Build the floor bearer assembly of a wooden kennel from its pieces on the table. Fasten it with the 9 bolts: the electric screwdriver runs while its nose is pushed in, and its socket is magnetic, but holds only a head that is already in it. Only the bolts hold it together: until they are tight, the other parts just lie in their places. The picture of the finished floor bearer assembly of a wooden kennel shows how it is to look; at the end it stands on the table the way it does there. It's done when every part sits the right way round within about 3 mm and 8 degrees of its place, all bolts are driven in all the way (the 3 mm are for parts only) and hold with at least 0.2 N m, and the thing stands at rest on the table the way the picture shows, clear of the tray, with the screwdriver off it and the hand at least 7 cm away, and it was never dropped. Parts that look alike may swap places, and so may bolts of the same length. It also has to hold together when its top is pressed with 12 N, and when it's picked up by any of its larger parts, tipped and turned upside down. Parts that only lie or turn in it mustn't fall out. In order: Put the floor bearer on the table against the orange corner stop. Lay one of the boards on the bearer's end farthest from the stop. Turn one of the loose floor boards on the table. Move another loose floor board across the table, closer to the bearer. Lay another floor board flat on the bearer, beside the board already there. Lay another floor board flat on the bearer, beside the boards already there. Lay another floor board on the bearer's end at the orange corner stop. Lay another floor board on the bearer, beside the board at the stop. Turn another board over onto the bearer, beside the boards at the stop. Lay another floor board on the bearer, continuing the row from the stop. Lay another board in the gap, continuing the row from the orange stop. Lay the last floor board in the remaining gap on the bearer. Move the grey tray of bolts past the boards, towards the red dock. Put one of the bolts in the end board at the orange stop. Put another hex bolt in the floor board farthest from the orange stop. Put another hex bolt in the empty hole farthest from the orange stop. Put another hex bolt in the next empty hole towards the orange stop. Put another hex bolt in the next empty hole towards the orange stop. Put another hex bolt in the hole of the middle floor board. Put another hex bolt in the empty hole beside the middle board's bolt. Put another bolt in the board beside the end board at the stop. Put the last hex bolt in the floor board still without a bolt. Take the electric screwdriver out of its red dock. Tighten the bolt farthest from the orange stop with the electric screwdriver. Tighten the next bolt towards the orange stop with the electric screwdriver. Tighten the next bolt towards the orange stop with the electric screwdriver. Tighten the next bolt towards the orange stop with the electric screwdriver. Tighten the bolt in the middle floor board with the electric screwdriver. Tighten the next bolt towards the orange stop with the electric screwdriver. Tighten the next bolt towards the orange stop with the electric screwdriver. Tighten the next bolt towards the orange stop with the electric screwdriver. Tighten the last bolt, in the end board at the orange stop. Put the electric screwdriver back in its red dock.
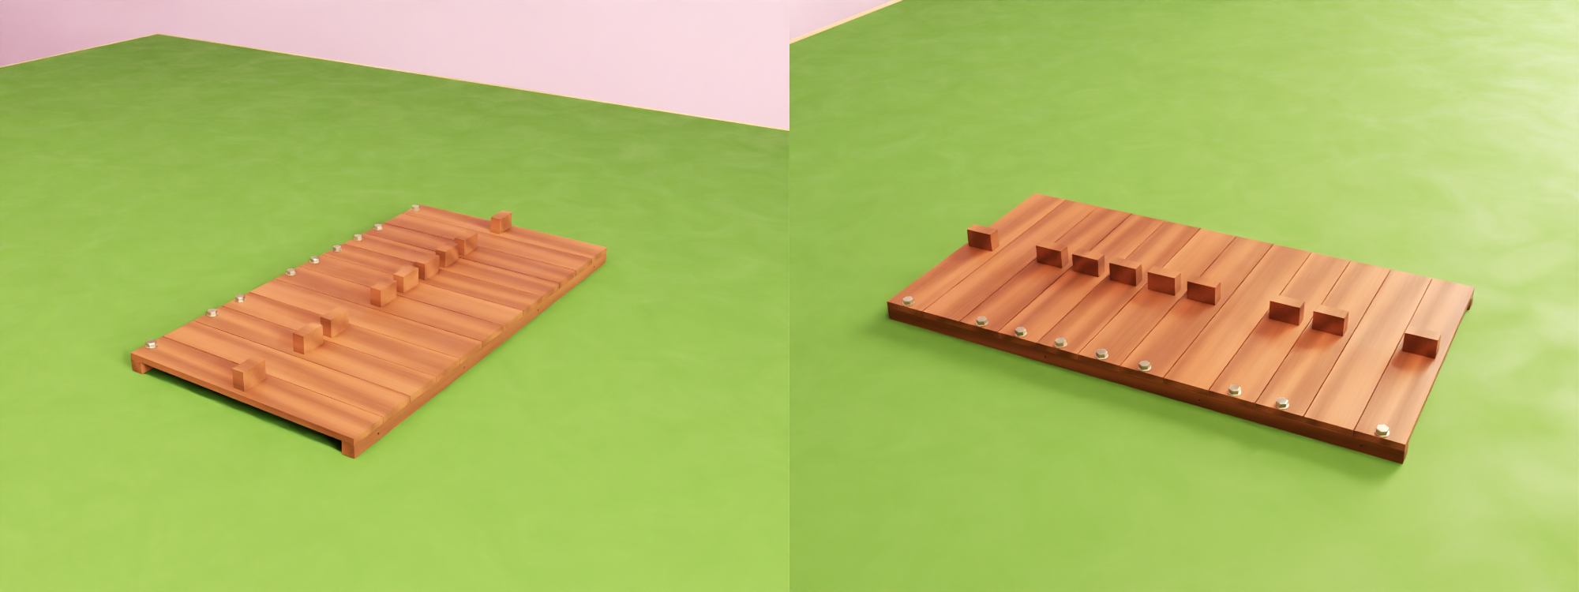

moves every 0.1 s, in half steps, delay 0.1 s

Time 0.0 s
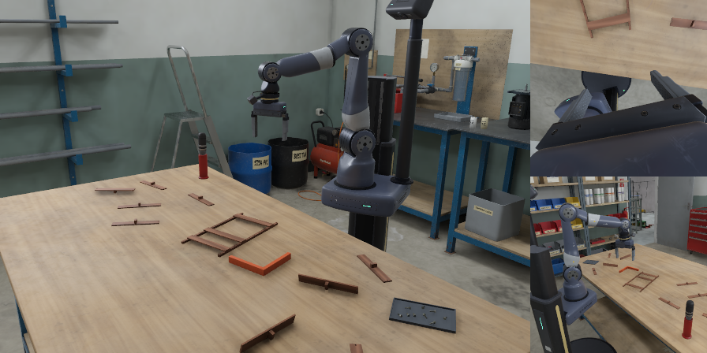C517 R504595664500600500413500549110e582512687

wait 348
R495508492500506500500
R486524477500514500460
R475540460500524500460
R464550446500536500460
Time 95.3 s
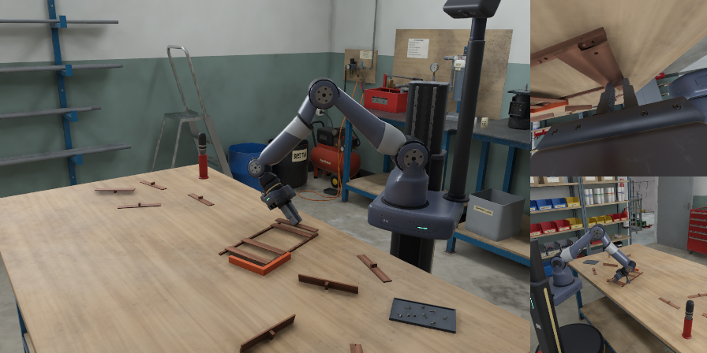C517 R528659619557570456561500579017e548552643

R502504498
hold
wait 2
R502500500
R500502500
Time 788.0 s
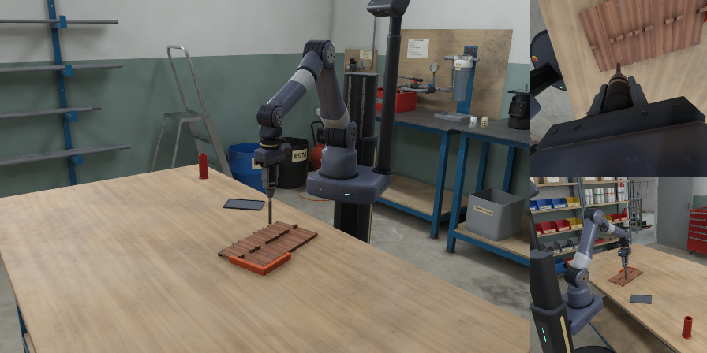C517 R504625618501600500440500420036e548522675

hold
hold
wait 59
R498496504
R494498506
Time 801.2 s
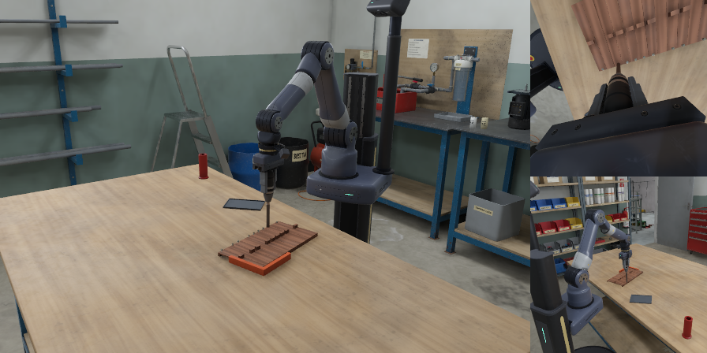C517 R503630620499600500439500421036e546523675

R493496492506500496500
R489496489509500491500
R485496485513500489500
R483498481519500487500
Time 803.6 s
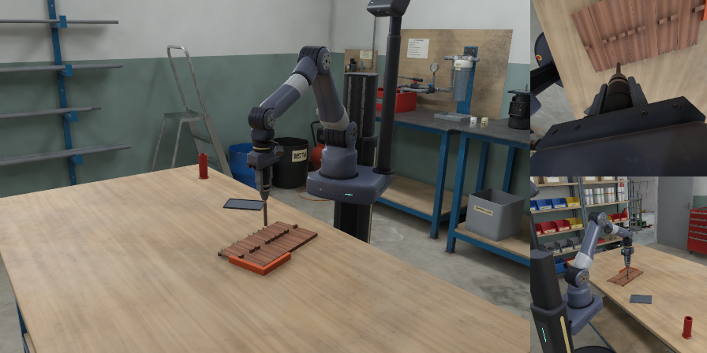C517 R500626613502600502439503420036e544526671

R502496500496500502500
hold
hold
hold
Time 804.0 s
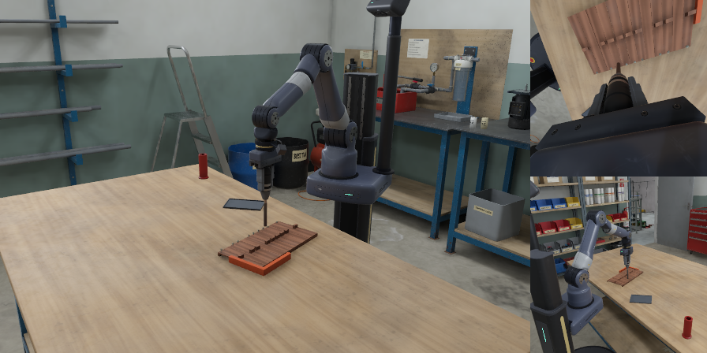C517 R500625613500600500439500421036e545525672

hold
hold
hold
hold
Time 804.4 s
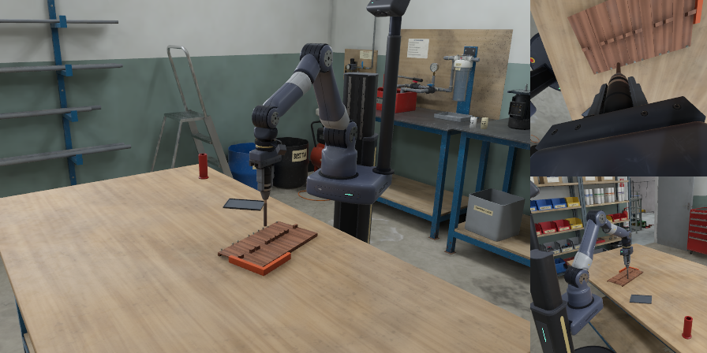C517 R500625613500600500439500421036e545525672

hold
hold
hold
hold
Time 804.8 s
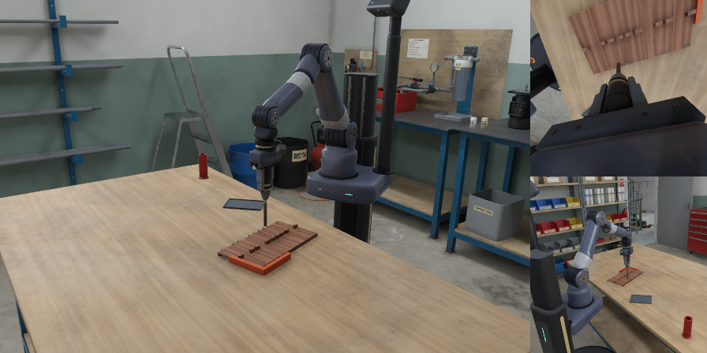C517 R500625613500600500439500421036e545525672

hold
hold
hold
hold
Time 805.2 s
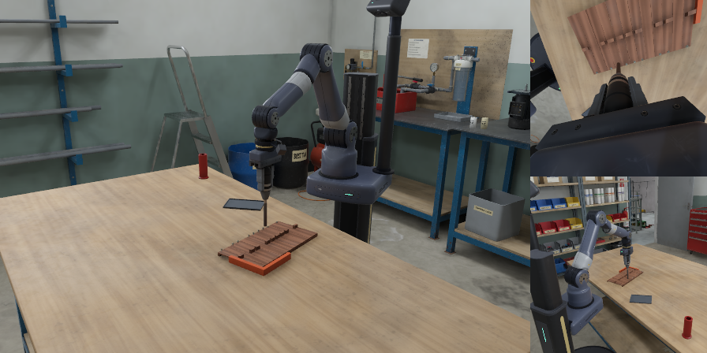C517 R500625613500600500439500421036e545525672

hold
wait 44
R498498504
R496498506
R495500508
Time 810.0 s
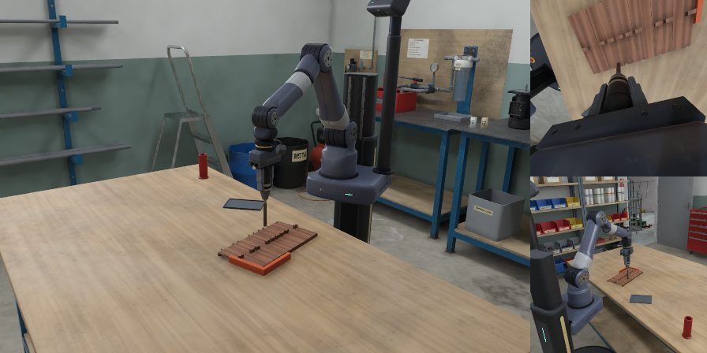C517 R500626613500600500439500421036e545525672

R495502508
R496502506
R496502506500500502500
R498502506
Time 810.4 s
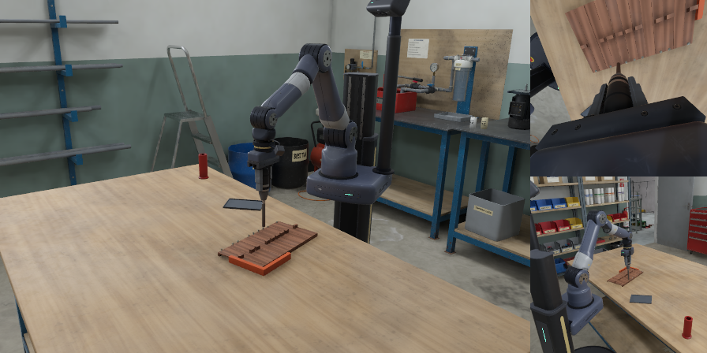C517 R499627614499600500439500421036e544525672

R500500504
R500498502
R500500502
hold
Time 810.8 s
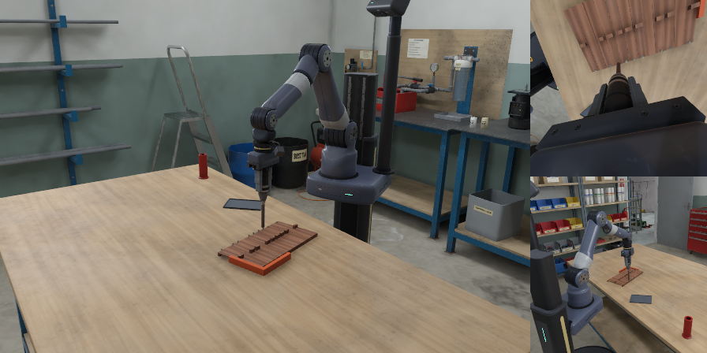C517 R499627615499600500439500421036e544525672

hold
R500498500
R502500500
R502500502
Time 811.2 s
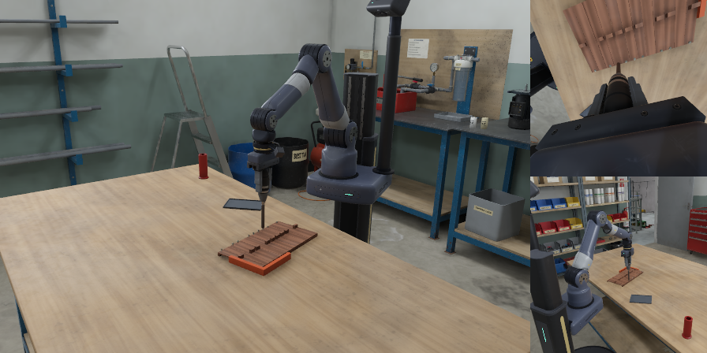C517 R499628615499600500439500421036e544526672

R502500504500500500500
R502502504
hold
R500504502
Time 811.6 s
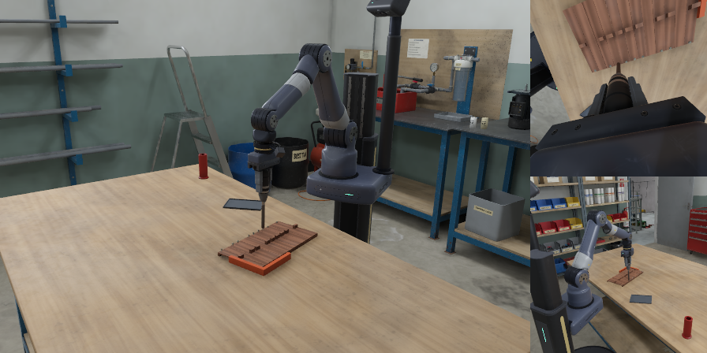C517 R499628615499600500439499421036e544525672

R500506502
R500508504
R500508504
R502510502
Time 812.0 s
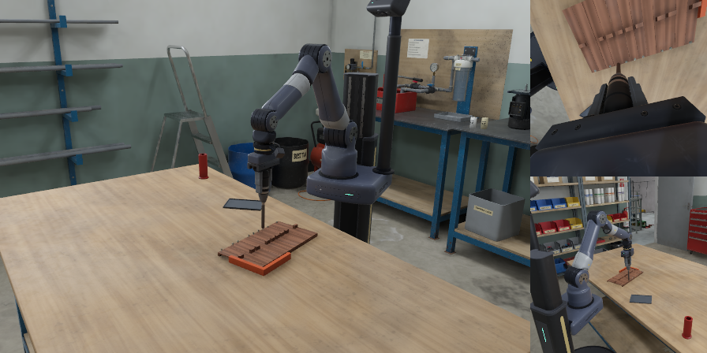C517 R499628615499600500439499421036e544526672

R502510502
R500508500
hold
hold
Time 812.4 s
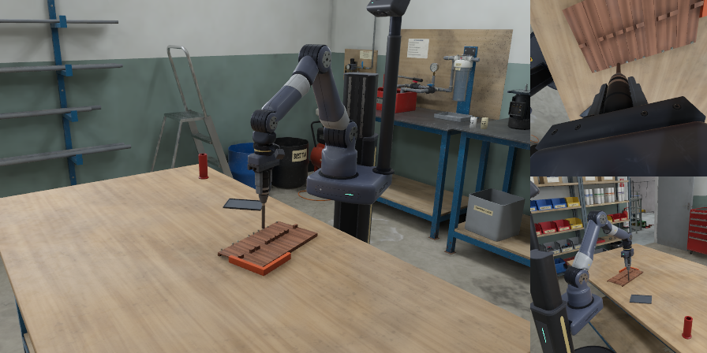C517 R499629615500600501439500421036e543526671

hold
R500508502
hold
hold
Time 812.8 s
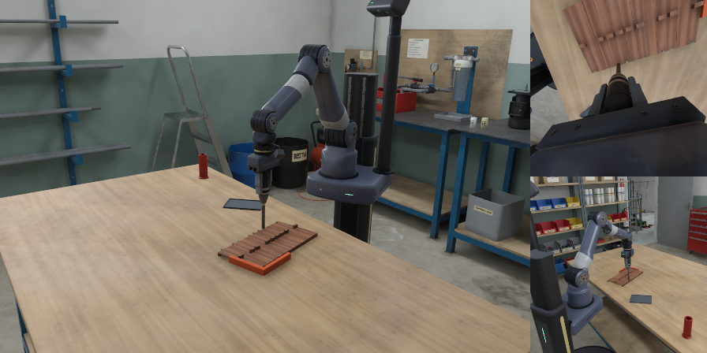C517 R499629615499600500439500421036e543526671

hold
hold
R498508500
hold
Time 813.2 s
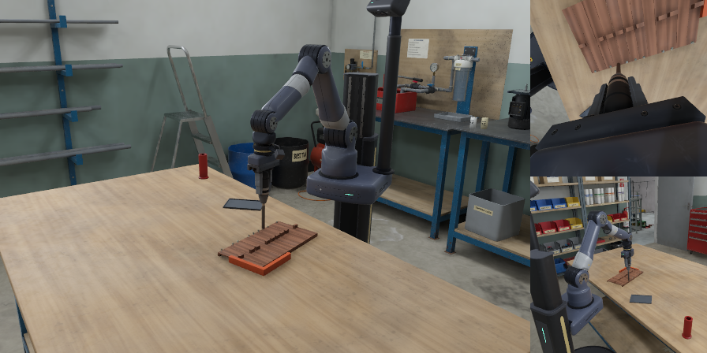C517 R499629615500600501439500421036e543526671

R500508502
hold
hold
hold
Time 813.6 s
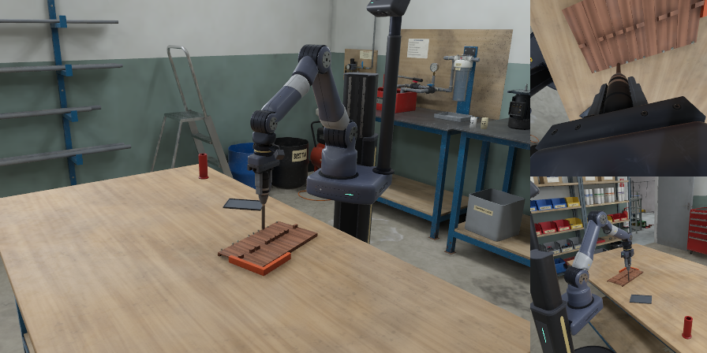C517 R499630615499600500439500421036e543526671

hold
hold
hold
R500508502
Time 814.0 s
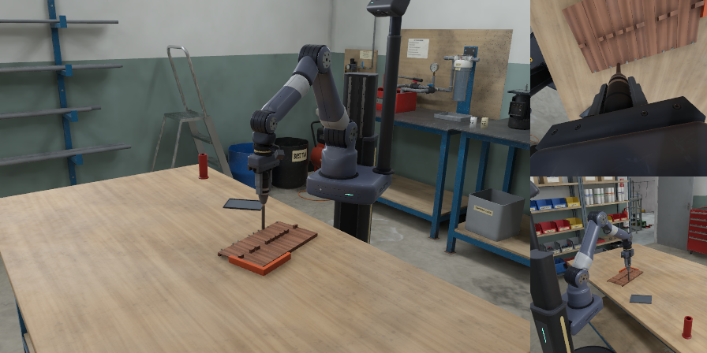C517 R499630615500600500439500421036e543526671

hold
hold
hold
hold
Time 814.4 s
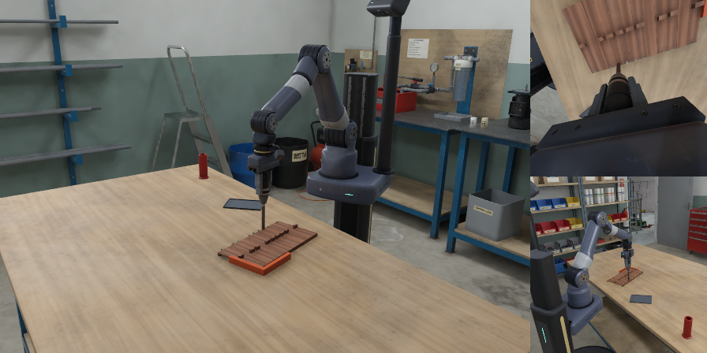C517 R499630615499600500439500421036e543526671

R502508502
hold
R500508502
hold
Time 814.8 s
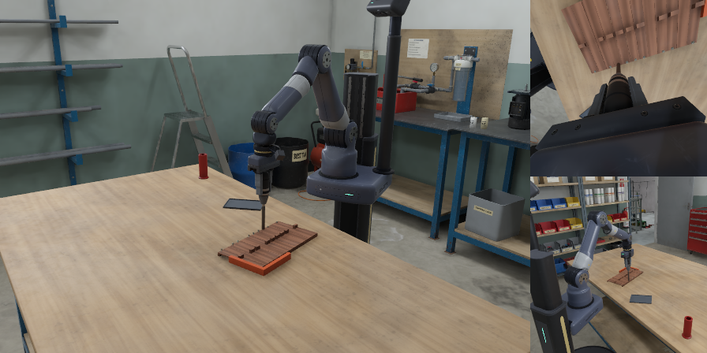C517 R499630615499600500439500421036e543526671

hold
hold
R500508500
hold
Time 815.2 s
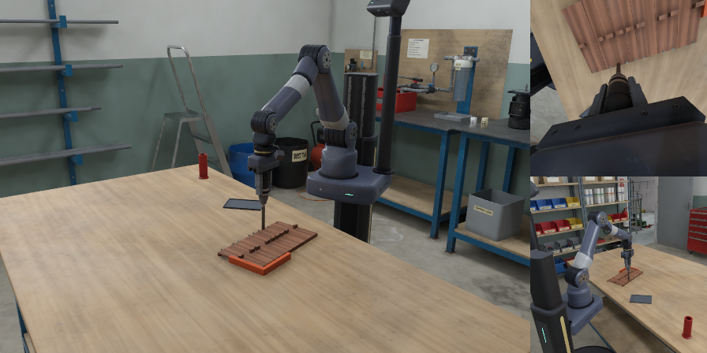C517 R499630615499600500439500421036e543526671

hold
hold
hold
hold
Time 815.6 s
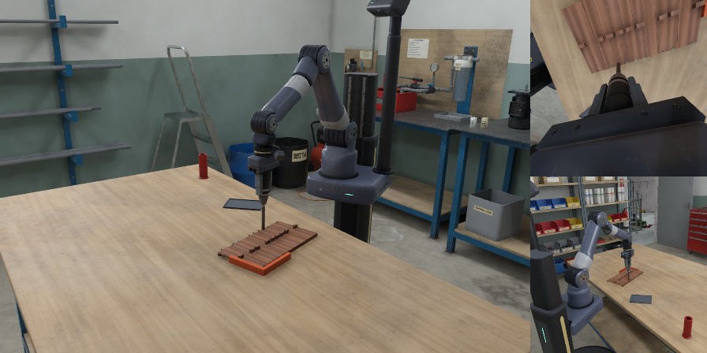C517 R499630615499600501439500420036e543526671

hold
hold
hold
hold
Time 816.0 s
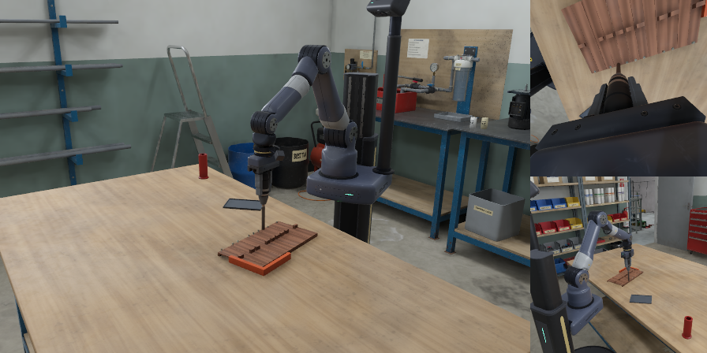C517 R499630615499600501439500421036e543526671

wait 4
R500506502
R500502502
R500498502
R502496504498500502500
R507496508494500504500
R511496513489500509500
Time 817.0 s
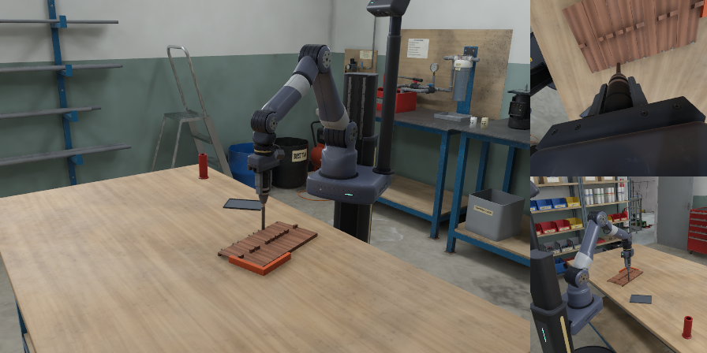C517 R499629615498600499439499421036e545525672

R515498519485500511500
R518500523483500513500
R518500525481500513500
R518502525481500513500
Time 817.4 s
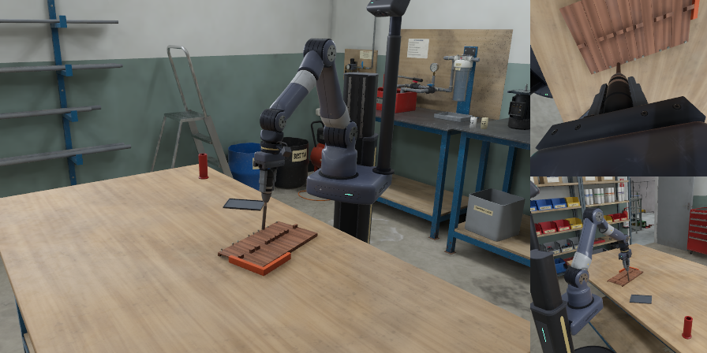C517 R502630619489598487440483422036e551519680

R518502525483500513500
R516504523483500513500
R513504519485500511500
R511502513489500509500
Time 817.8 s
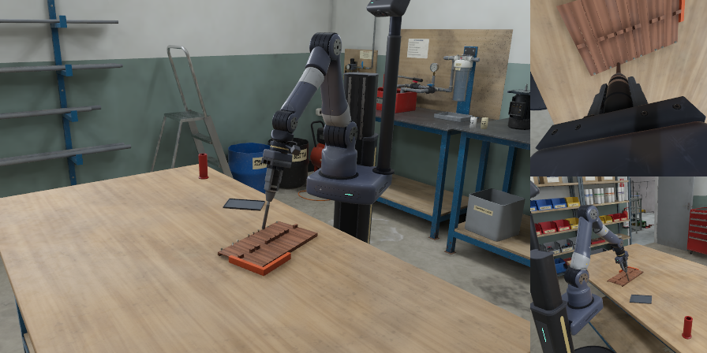C517 R506631624478594473443465426036e556515687

R509500509492500507500
hold
R500494504
R498492500502500498500
